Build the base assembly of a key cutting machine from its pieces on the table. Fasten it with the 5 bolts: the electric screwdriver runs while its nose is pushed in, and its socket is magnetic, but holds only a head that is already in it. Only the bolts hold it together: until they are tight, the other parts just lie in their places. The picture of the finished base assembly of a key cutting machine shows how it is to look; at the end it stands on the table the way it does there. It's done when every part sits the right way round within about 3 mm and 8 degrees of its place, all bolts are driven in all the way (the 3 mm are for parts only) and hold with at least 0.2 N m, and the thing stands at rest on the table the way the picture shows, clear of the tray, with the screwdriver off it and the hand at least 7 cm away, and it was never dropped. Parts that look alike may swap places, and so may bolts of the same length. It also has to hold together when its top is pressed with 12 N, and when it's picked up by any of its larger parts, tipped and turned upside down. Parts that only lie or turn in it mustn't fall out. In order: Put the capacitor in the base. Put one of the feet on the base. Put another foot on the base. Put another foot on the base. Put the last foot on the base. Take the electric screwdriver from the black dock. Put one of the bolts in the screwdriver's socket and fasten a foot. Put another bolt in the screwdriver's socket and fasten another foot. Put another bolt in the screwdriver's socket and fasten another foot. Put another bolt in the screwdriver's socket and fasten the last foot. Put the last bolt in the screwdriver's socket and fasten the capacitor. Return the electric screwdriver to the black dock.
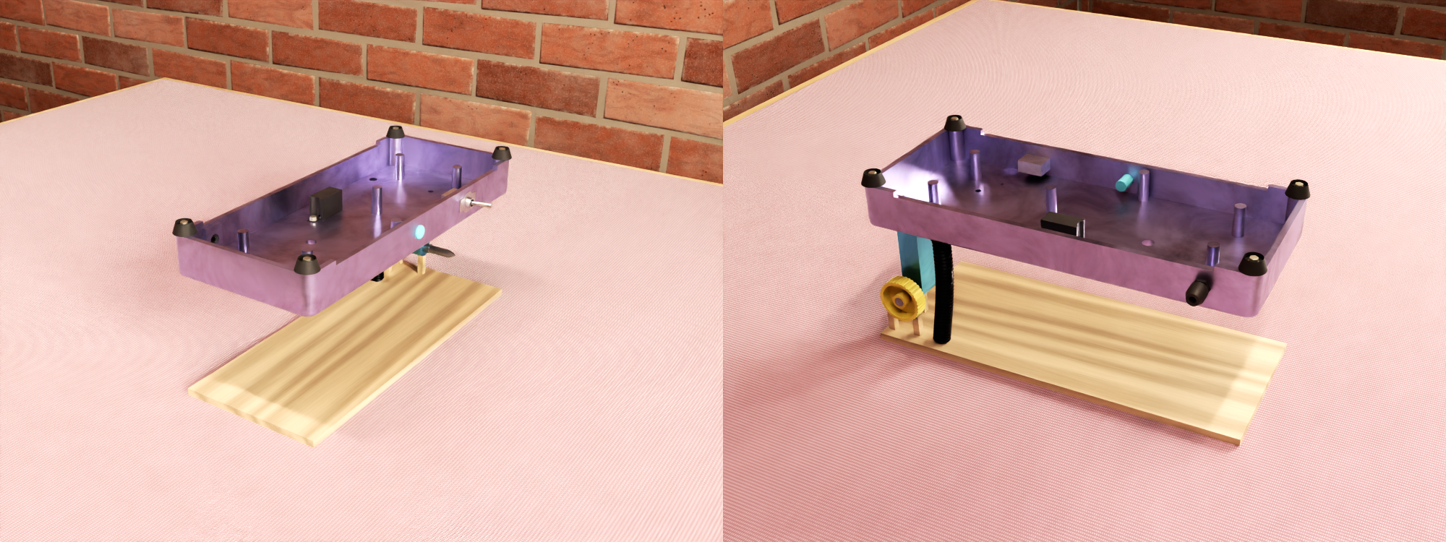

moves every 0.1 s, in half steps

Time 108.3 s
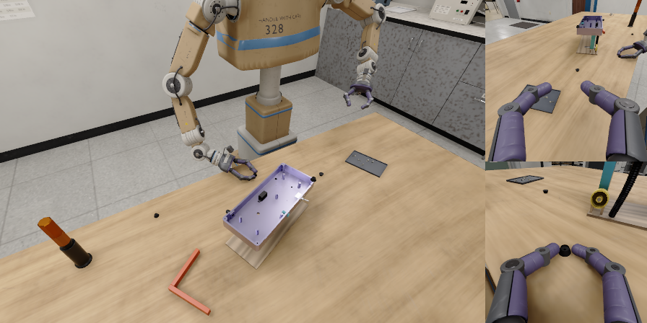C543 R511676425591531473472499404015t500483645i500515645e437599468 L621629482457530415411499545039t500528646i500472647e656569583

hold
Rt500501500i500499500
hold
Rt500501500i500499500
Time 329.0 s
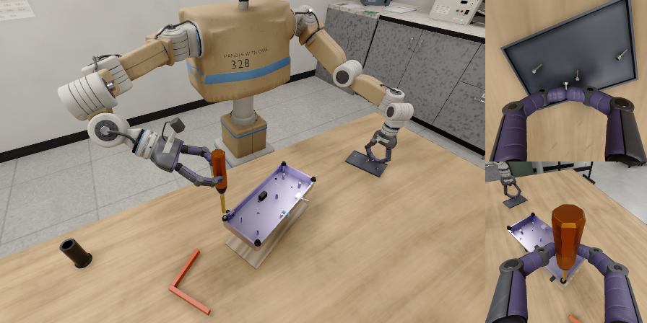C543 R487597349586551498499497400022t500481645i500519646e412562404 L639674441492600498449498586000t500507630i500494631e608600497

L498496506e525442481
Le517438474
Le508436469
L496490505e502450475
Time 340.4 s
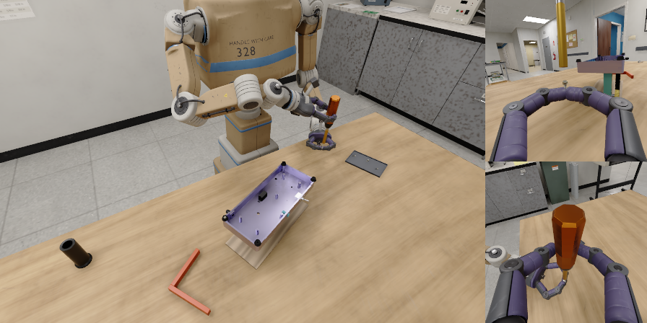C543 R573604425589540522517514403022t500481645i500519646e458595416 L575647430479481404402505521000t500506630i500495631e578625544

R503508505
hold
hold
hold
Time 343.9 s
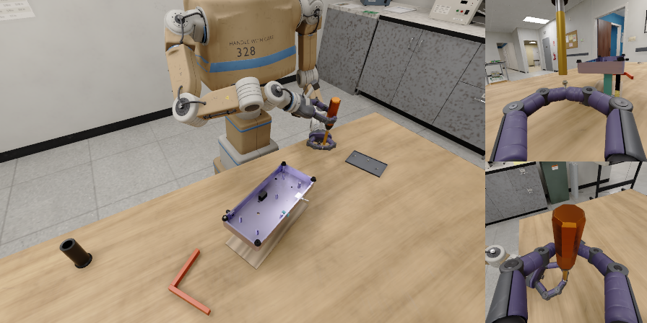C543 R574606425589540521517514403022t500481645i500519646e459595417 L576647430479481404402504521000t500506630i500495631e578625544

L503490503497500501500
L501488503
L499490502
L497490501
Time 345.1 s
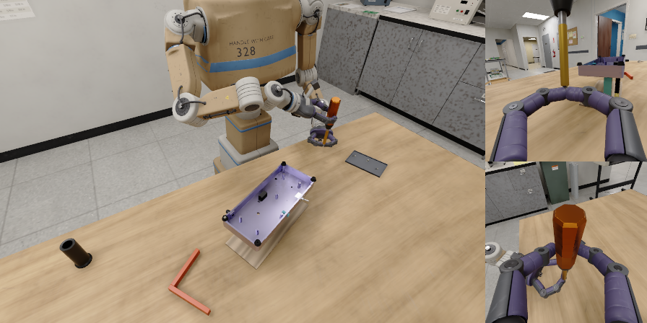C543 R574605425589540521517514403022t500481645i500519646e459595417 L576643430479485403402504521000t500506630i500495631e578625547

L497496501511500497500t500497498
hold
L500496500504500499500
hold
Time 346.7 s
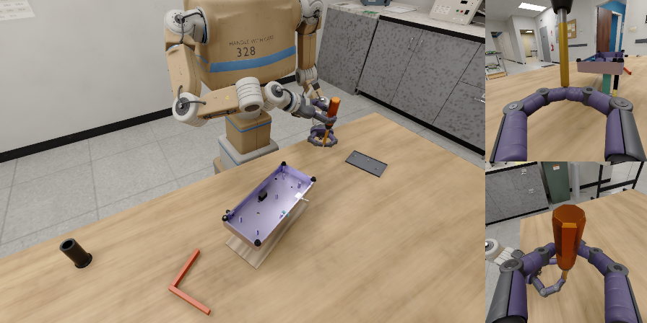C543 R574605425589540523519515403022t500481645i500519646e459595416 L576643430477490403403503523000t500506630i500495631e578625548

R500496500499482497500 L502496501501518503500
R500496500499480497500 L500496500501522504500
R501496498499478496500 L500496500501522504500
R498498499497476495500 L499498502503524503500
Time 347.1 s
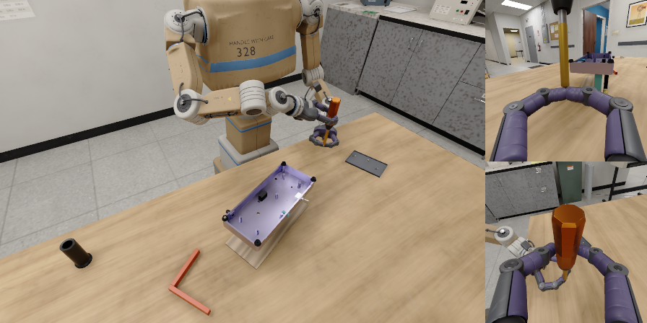C543 R574605425586538535532513406022t500481645i500519646e461591414 L576643430464490407407501536000t500506630i500495630e586623545

R498498499497476495500 L499498502503524503500i500504498
R500496500499478497500 L499498502501524503500i500505497
R500496500499478497500 L500496500501522503500t500497498i500506497
R500496500499478497500 L500496500501522503500t500496497
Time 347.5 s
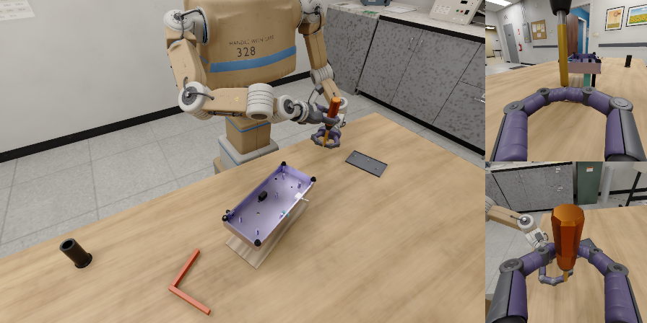C543 R573606426580536548548511413022t500481645i500519646e467584412 L576643430450490414414498551000t500506630i500496630e595620539

R498496499499476496500 L500496500503524505500i500507496
R499496502499478496500 L499498502503524505500t500497499i500504498
R499496502499480497500 L500496500501522503500
R498494499497486497500 L500496500505516497500t500497498i500505497
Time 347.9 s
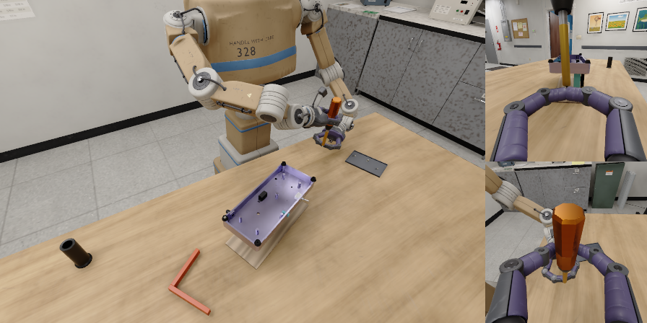C543 R573606426572534560561509422022t500481645i500519646e476574412 L576643429437489423423495564000t500505630i500496630e603615529

R496492499498494499500 L499496502511508491500t500496497i500506496
L496496505517504487500i500507496
L499494504518502483500t500495497i500508496
L497494501518502485500
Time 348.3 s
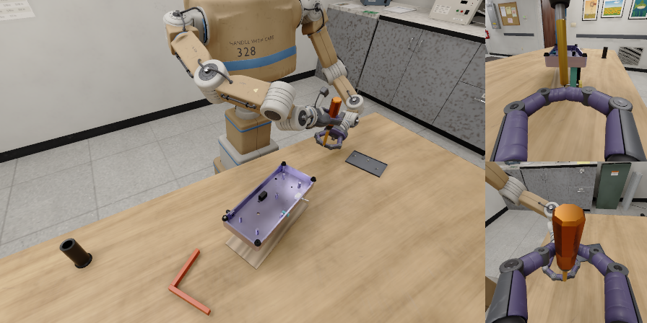C543 R573605425570535562564508423022t500481645i500519646e479570412 L576643430433502425425494566000t500505630i500496630e605614531

L497494501517500487500
L497494501512500489500i500507496
L497494501506500494500t500496497
hold
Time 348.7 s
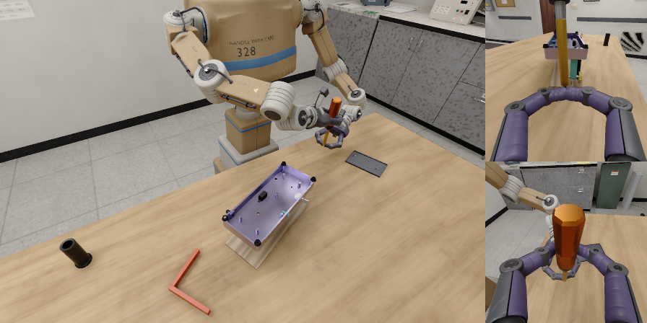C543 R573605425570535562563508423022t500481645i500519646e479570412 L576643429434514426425494566000t500505630i500496630e607614533

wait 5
Li500506496
Lt500496498i500505497
L497498501t500497498
L497500501i500504497
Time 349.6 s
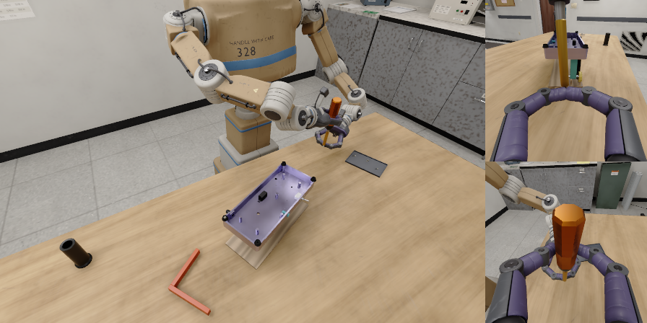C543 R573605425570535562563508423022t500481645i500519646e479570412 L576643429434514426425494566000t500505630i500496630e607614533

Li500504498
L497500501
L499500504
L499502504t500498499
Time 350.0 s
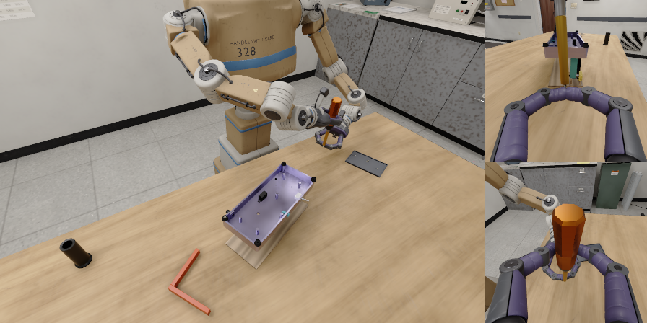C543 R573605425570535562563508423022t500481645i500519646e479570412 L576644429434514426425494566000t500505630i500496630e607614533

L499506504
L497510503i500503498
L499512504
L499512504
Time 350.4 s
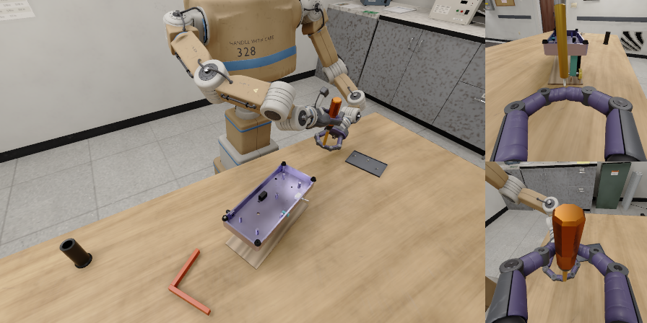C543 R573605425570535562563508423022t500481645i500519646e479570412 L576646430434514426425494566000t500505630i500496630e607614533

L497508503
L497502503
hold
L497498501
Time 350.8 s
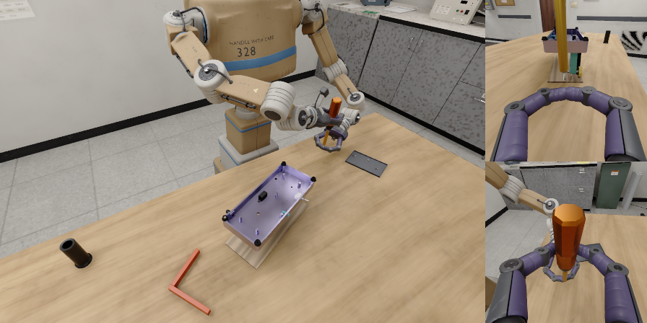C543 R573605425570535562563508423022t500481645i500519646e479570412 L576648430434514426425494566000t500505630i500496630e606614532

hold
hold
hold
hold
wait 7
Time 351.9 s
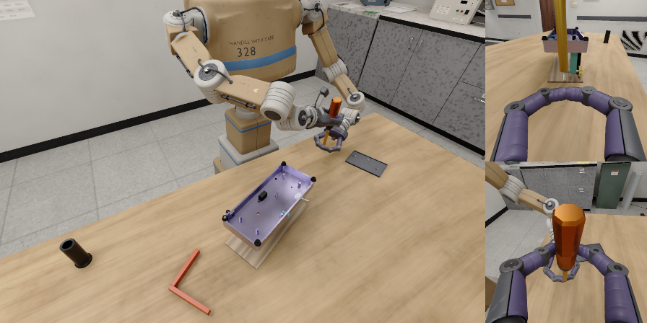C543 R573605425570535562563508423022t500481645i500519646e479570412 L576648430434514426425494566000t500505630i500496630e606614532

hold
hold
hold
hold
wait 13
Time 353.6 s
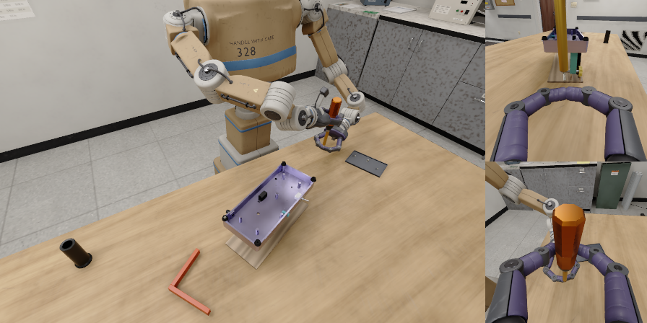C543 R573605425570535562563508423022t500481645i500519646e479570412 L576648430434514426425494566000t500505630i500496630e606614532

hold
hold
hold
hold
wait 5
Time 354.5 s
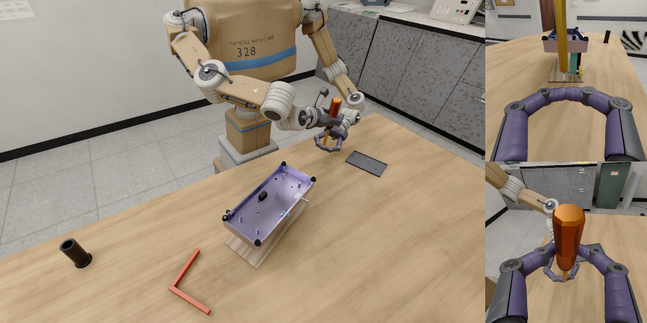C543 R573605425570535562563508423022t500481645i500519646e479570412 L576648430434514426425494566000t500505630i500496630e606614532

R493496502 L499498502499502497500
R485494493498502499500 L501498503495506490500
R475490481498506499500 L507500504486510479500
R459486464496510501500 L514502509474520462500
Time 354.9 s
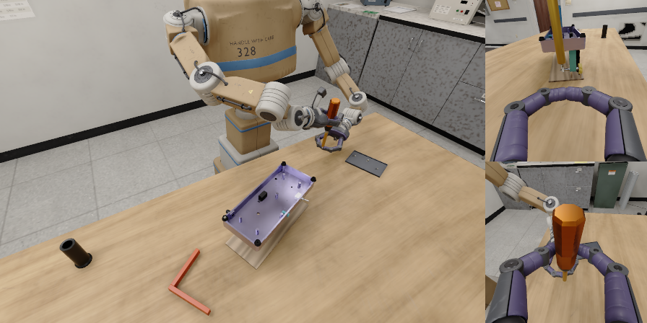C543 R571605422572535559561507421022t500481645i500519646e476571411 L577648431431516429429507570000t500505630i500496630e608612531

R447484449495514503500 L521504513465528447500
R436482437492516504500 L525506514460534441500
R429480429492520504500 L527506513459538438500
R430476425492520506500 L527506513457540438500
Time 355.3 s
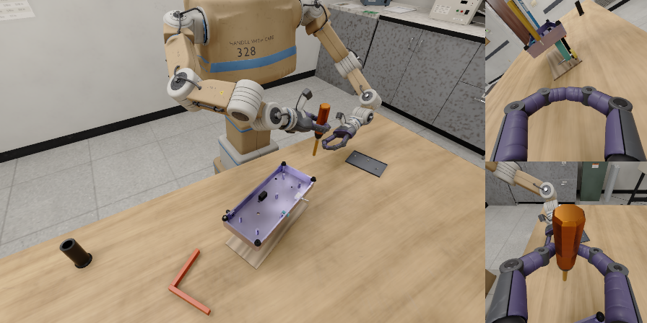C543 R558602407578541548550505414022t500481645i500519646e462574406 L583650433424527440460552575000t500505630i500496630e617603524

R443474423490520505500e447474483 L525506514455542439500
R468470422491520503500 L527506515452544440500
R491472430492520504500 L527506515454544441500
R508476442493518502500 L527506513454548441500
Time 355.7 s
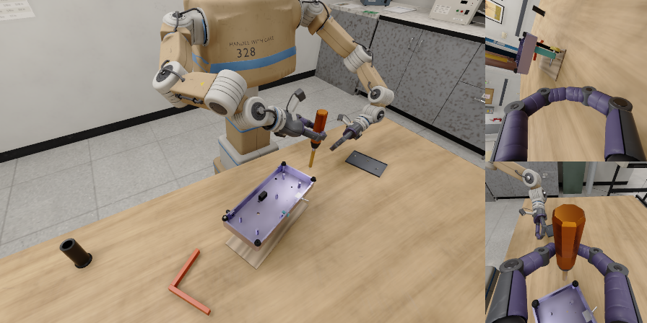C543 R553597391582546534537501407022t500481645i500519646e455568403 L588653437422542453510582556000t500505630i500496630e622594517

R517486461493512502500 L525506514455550445500
R512498481 L525506514454552447500
R504502493 L524506516454552447500
R497502501500502500500 L522506516454554447500
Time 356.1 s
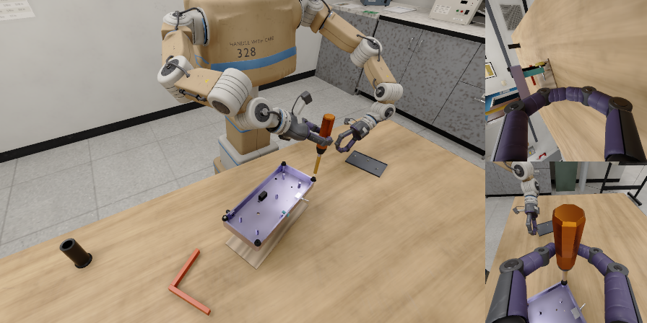C543 R556598386583547530534499406022t500481645i500519646e458564403 L593655440426556464555582514000t500505630i500496630e625584510

L520506515457556450500
L523506514460556454500
L521506513462556456500
L520506515462560456500
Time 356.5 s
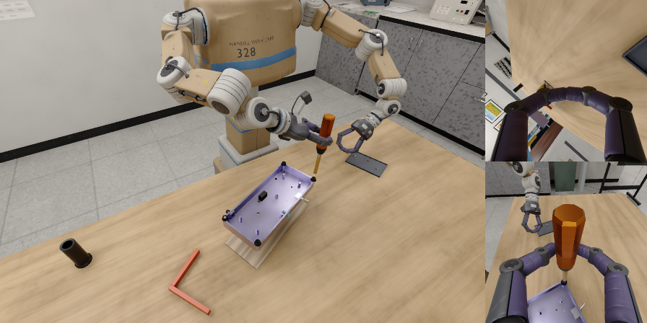C543 R556598386583547529533499406022t500481645i500519646e458565403 L599658443434570474574557466000t500505630i500496630e626577506

L522504516464562455500
L524504516466566455500
L524506516467566458500
L523508514469570459500
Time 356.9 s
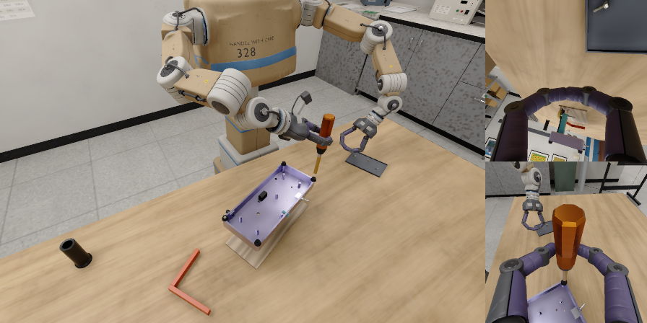C543 R556598386583547529533499406022t500481645i500519646e458565403 L605661446447583483560521423000t500505630i500496630e626569503

L523508514471572459500
L524506516474576458500e487474475
L524506516477576461500e487486481
R498496506 L524508516479580460500e487492481
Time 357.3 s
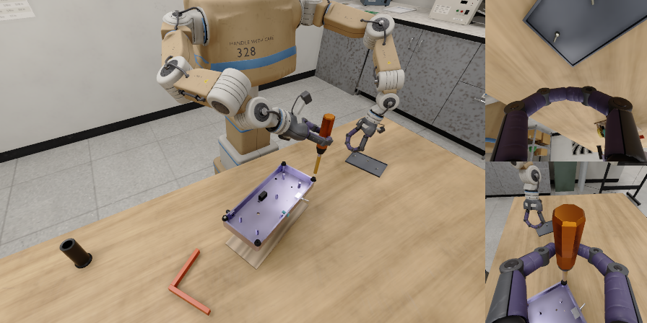C543 R556598386583547529533499406022t500481645i500519646e458565403 L612663449465593490512493401000t500505630i500496630e625563499

L524510518483580461500e487496483
L524508516489578463500e485498481
L522508518494574467500e485500481
L522510518498572468500
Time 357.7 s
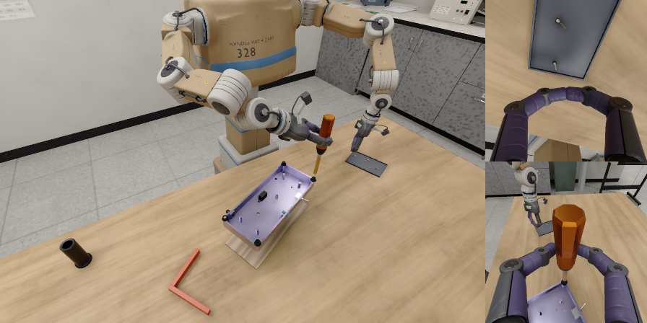C543 R556598386583547529533499406022t500481645i500519646e458565403 L618666451486599495456490411000t500505630i500496630e624562497

L520506515499566470500e484502484
L515504511499550477500
L508502509501530485500
L503500505501516492500
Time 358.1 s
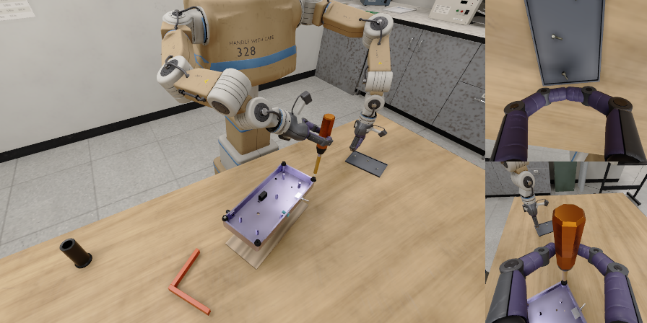C543 R556598386583547529534499406022t500481645i500519646e458565404 L621667453499600498429498429000t500505630i500496630e622562495

L499498502
L499498504500500500500
hold
hold
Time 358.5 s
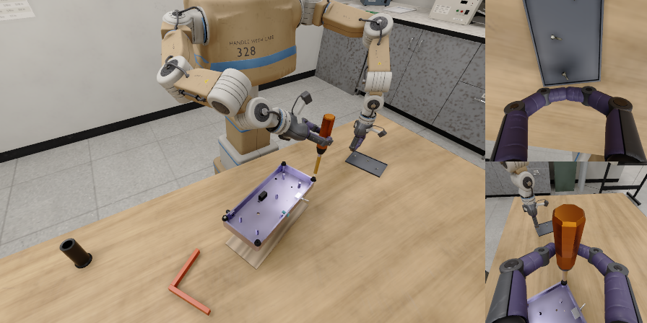C543 R556598386583547529534499406022t500481645i500519646e458565404 L621667453500600498429498430000t500505630i500496630e622561495

hold
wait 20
R498502506499500502500
R498508506
R498510506
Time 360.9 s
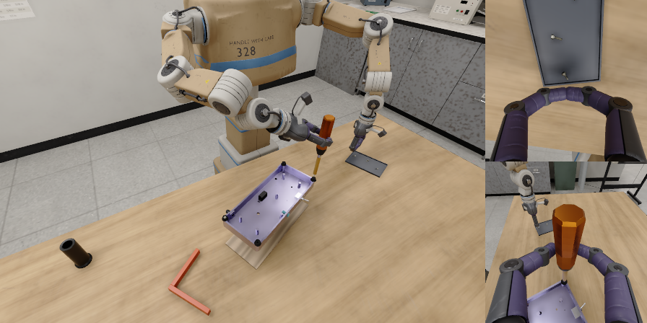C543 R556599386583548529534499406022t500481645i500519646e458565404 L621667453499600498429498430000t500505630i500496630e622561495

R498506506
hold
hold
hold
R496496505
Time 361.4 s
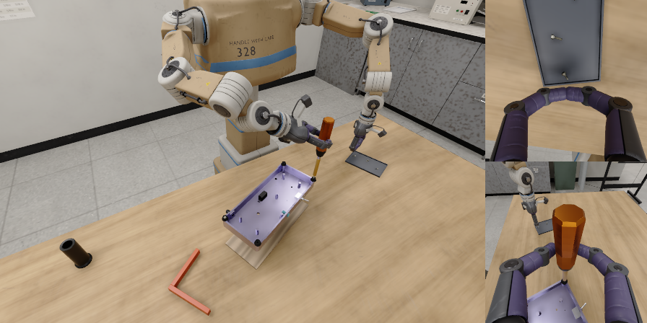C543 R556600386583548529534499406022t500481645i500519646e458565404 L621667453499600498429498430000t500505630i500496630e622561495

hold
hold
hold
hold
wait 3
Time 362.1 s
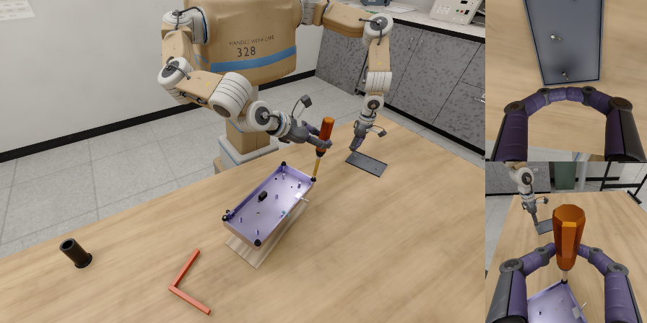C543 R556600386583548529534499406022t500481645i500519646e458565404 L621667453499600498429498430000t500505630i500496630e622561495

hold
hold
hold
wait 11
R498496506498502499500
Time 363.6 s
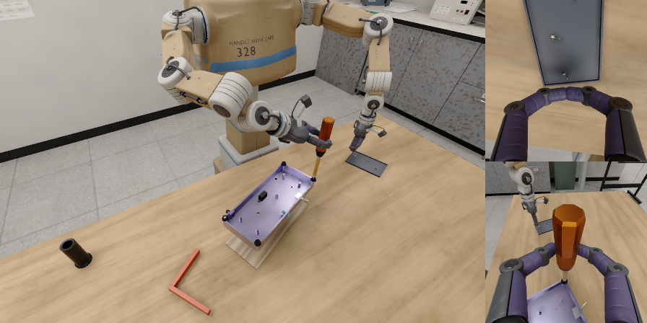C543 R556600386583548529533499406022t500481645i500519646e458565404 L621667453499600498429498430000t500505630i500496630e622561495

hold
R498498508500500500500
R496500505
hold
